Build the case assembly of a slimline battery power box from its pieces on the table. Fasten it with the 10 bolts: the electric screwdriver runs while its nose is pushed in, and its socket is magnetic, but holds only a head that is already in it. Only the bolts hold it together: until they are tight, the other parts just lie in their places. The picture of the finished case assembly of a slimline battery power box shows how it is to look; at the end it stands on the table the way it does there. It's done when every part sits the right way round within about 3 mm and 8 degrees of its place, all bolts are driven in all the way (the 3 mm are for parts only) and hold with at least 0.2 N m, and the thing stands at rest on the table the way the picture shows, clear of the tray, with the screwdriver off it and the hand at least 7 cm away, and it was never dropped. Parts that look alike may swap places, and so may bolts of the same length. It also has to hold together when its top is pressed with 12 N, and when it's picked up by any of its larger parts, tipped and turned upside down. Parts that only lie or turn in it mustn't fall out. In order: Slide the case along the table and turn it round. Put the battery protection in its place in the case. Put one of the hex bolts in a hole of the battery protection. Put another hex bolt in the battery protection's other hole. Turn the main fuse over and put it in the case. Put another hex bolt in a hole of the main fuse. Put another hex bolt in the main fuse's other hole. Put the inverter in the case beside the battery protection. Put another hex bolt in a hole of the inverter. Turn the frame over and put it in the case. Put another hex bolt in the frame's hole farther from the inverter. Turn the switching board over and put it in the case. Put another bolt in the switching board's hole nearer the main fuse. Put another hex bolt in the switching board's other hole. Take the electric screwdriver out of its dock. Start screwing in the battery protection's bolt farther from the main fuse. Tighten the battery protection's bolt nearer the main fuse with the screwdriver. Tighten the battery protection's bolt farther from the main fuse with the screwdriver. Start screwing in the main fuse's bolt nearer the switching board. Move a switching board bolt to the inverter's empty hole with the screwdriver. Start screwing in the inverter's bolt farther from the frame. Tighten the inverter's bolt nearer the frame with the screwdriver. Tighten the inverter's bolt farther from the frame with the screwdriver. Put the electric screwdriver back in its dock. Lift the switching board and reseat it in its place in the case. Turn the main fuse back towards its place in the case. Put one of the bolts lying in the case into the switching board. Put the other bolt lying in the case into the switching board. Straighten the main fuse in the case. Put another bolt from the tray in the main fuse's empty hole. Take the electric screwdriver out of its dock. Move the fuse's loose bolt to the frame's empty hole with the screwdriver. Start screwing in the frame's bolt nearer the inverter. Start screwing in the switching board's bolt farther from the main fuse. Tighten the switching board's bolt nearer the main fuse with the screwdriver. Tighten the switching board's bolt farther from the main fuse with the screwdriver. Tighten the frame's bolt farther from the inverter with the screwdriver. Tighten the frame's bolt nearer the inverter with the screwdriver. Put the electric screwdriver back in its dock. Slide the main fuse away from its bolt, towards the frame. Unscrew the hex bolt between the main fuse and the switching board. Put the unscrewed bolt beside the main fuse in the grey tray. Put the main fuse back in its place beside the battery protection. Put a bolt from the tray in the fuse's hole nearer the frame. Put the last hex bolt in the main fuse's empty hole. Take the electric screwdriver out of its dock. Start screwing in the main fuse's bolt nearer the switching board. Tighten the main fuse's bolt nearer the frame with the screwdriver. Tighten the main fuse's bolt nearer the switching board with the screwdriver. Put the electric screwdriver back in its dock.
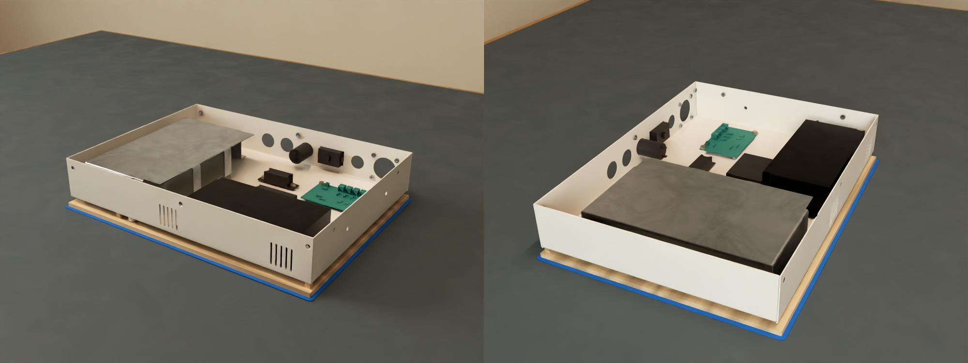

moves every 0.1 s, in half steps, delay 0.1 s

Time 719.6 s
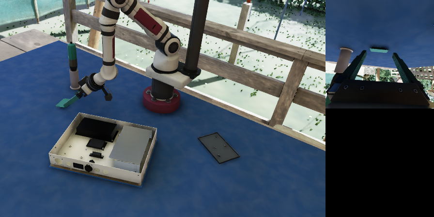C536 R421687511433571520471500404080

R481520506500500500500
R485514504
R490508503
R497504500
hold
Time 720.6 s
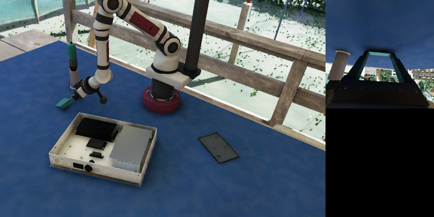C536 R416692513433571521470500405065

R500500500500500500490
R500500500500500500490
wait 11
R500498500
R500484500
R497468500503498500500
R486464502513492499500
R470468503526486502500
R460472503540480502500
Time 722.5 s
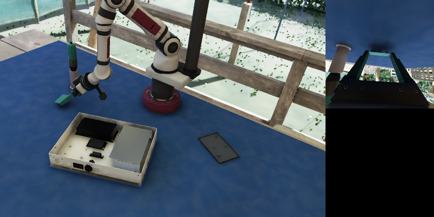C536 R415686513433571522473504404065

R458474504550474499500
R460478503555474496500
R463480503556476491500
R468482504555478488500
R474482506557480487500
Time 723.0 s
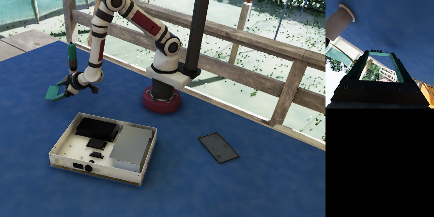C536 R404680514428560536494547412065

R479484505556482481500
R483486503554484477500
R488488499553486474500
R494490498554486470500
R498494499550488465500
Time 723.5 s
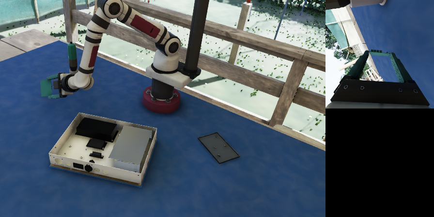C536 R399676515431550553519582447065

R501496498547488462500
R506500495544490460500
R510502493542490456500
R514504491539490454500
R517506490535490451500
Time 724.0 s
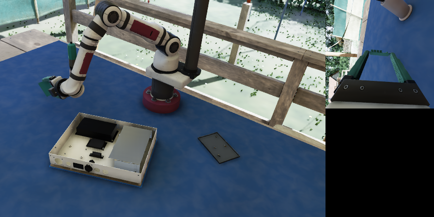C536 R400675514443546568553584488065

R520508490532490449500
R522510486529488447500
R526512482524488446500
R527514480523488445500
R528516478518488444500
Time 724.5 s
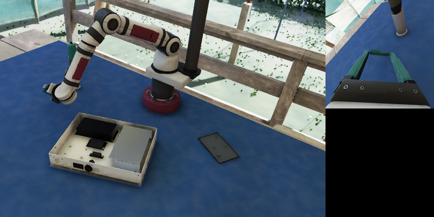C536 R405677511458549577586549516065

R528516478514488446500
R526516482509488454500
R522518484505490462500
R513520489505494476500
R505522496501498491500
